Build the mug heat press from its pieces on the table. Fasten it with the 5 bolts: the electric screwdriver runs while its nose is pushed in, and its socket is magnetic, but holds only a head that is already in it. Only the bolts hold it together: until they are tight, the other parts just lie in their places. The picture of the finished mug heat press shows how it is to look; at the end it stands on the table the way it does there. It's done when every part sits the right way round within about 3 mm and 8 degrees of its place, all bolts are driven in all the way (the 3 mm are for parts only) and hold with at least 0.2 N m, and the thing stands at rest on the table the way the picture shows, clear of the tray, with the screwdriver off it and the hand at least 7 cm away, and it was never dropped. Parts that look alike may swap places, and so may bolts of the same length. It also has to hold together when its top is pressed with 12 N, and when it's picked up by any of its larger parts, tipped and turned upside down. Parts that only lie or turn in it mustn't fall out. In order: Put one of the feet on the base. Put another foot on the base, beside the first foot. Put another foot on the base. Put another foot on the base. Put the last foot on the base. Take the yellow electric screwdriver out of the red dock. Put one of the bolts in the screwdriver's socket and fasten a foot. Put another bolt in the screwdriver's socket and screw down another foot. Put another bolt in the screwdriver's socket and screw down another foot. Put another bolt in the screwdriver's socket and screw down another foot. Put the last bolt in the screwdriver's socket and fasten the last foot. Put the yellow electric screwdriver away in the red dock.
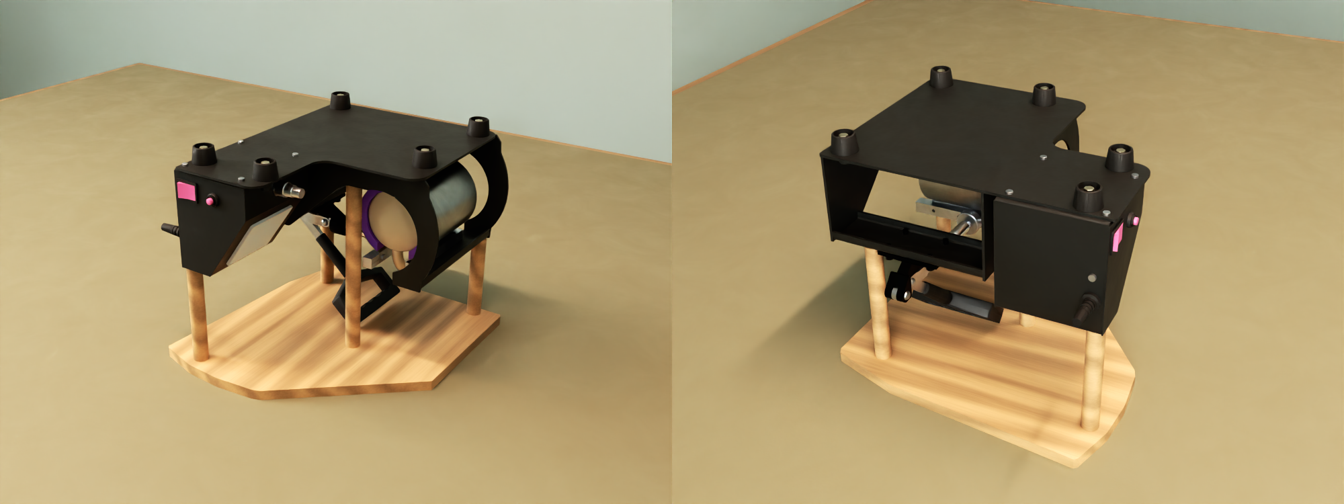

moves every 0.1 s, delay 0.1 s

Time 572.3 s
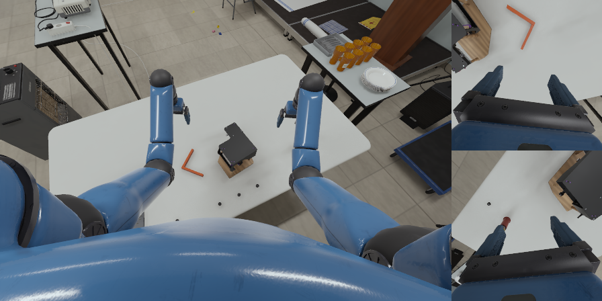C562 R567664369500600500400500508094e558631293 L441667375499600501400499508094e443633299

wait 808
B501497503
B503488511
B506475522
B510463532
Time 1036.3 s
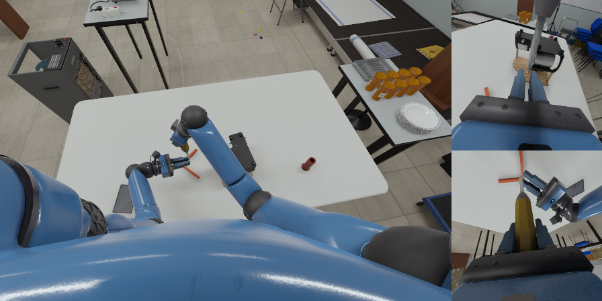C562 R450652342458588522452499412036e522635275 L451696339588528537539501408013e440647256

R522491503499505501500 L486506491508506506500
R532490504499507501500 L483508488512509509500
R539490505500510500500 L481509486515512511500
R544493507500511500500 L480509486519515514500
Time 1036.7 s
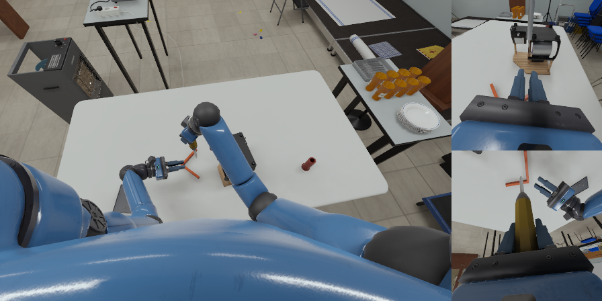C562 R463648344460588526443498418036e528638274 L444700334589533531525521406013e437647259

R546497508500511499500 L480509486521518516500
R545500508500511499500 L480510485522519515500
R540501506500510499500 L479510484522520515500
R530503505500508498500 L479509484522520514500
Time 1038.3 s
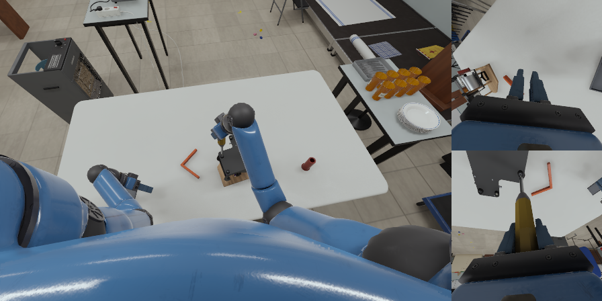C562 R488650349468589534427499432036e538642270 L402717306556583494425553539016e429645262

L473508486516529510506
L473508487515530510500
L473508486514530510500
L473508486514531509500
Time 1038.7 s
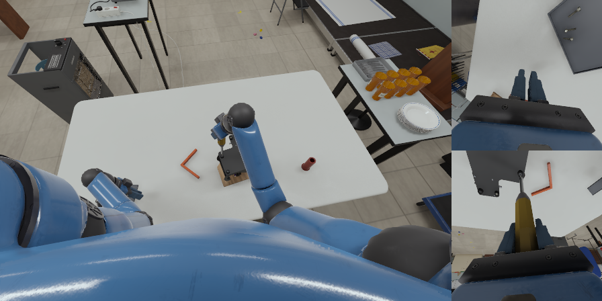C562 R488650349468589534427499432036e538642270 L390720300539592493446530579012e430646260

L473507486513531509500
L473507486512531510500
L475508487511530510500
L477509489509528508500
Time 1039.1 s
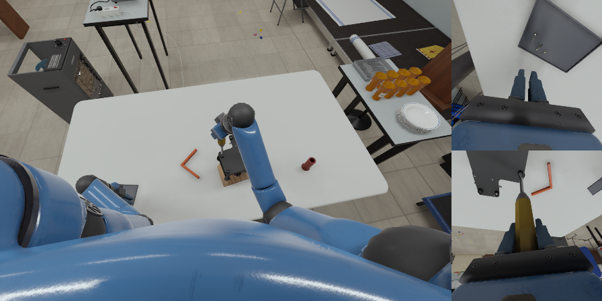C562 R488650349468589534427499432036e538642270 L379724294523597495486509599012e431646258

L480509491507524507500
L485510493506518506500
L491509495504512504500
L495507497502506503500
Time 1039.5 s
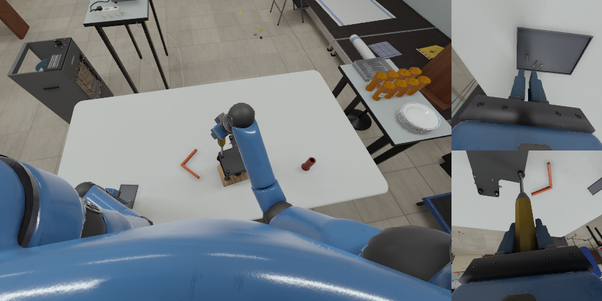C562 R488650349468589534427499432036e538642270 L372728291514599498515500599012e431646257

L498505498
hold
hold
hold
hold
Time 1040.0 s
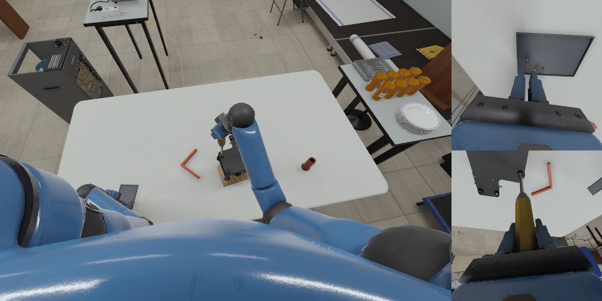C562 R488650349468589534427499432036e538642270 L371729290512599498516500599012e431646256

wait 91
R500500500
R500501500
R501503500
R501505500 L500500500500500500503
R501505500 L500501500
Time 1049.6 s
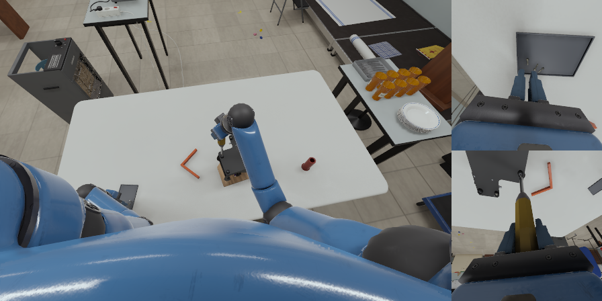C562 R488652350468589534427499432036e538642269 L371729290512599498516500599012e431646257

R501504500 L500503500500500500497
R501503500 L499506500500499500500
R500502499 L499510499500498500500
R500502499 L499512499500497500500
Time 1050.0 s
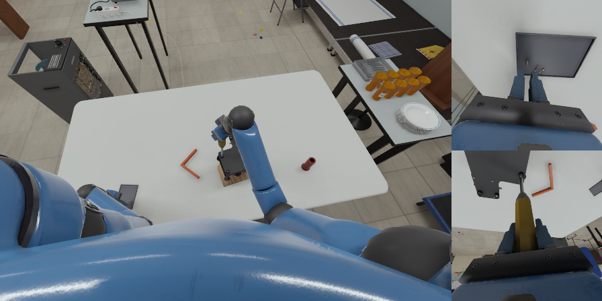C562 R488654350468589534427499432036e538642268 L371732291512599498515500599009e430646257

R500502499 L500512500
R500502500 L500511500500499500500
R500504500 L500510499500499500500
R500505500 L499507500
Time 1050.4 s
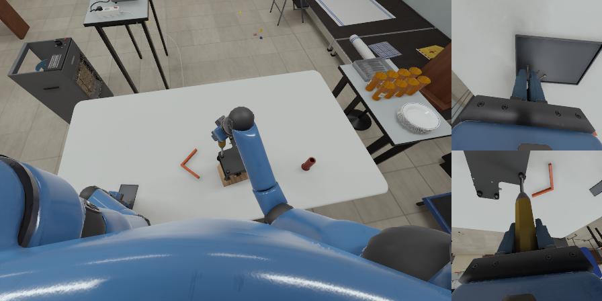C562 R488655350468589534427500432036e539642268 L371737291513599498513500599009e428646259

R500505500 L499504501
L500502500
R500504499 L501501500
hold
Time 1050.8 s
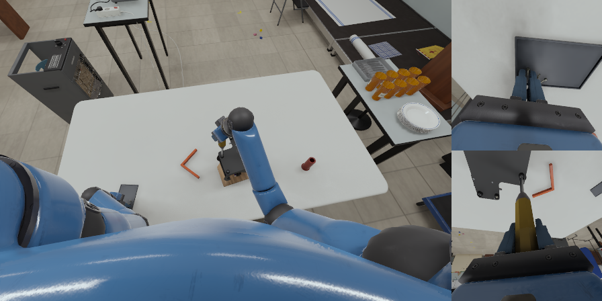C562 R488655350469589534427500432036e539643268 L371739291513599498512500599009e427645259

hold
L500501500500500500491
hold
hold
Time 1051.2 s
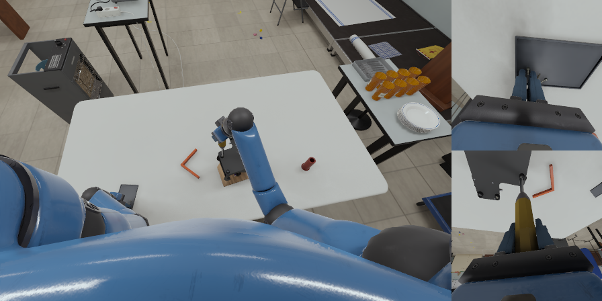C562 R488656350469589534427500432036e539643268 L371739291513599499512500599009e427645259

hold
hold
hold
hold
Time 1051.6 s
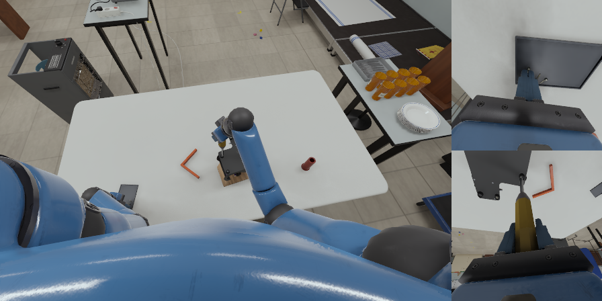C562 R488656350469589534427500432036e539643268 L371739291512599499512500599001e427645259

hold
hold
hold
hold
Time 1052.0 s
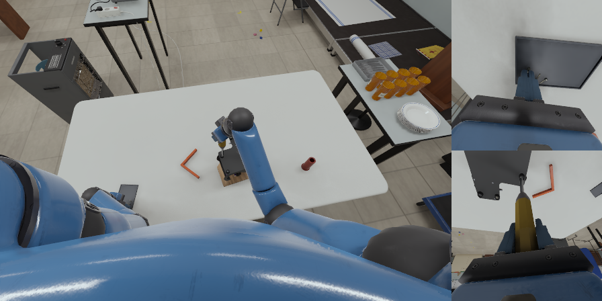C562 R488656350469589534427500432036e538643268 L371739291512599499512500599001e427645259

hold
R499504500
hold
hold
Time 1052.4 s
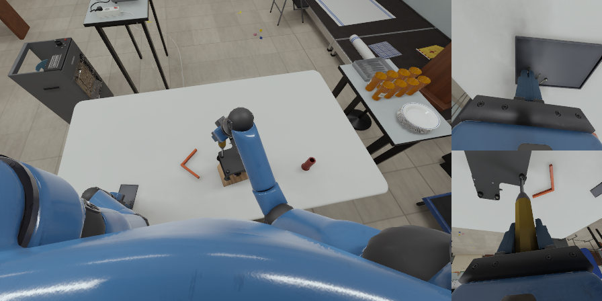C562 R488656350469589534427500432036e539643268 L371739291512599499512500599001e427645259

hold
hold
hold
hold
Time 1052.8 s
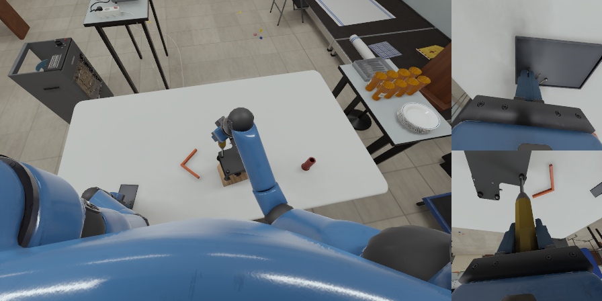C562 R488656350469589534427500432036e539643268 L371739291512599499512500599001e427645259

hold
hold
hold
hold
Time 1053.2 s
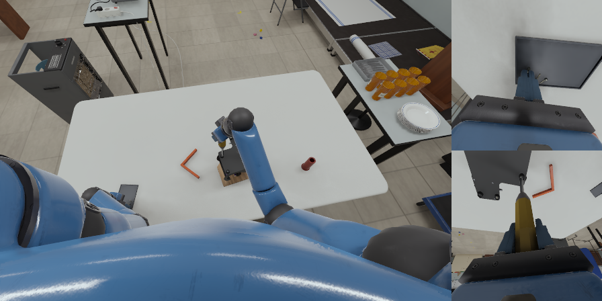C562 R488656350469589534427500432036e539643268 L371739291512599499512500599001e427645259

hold
hold
hold
hold
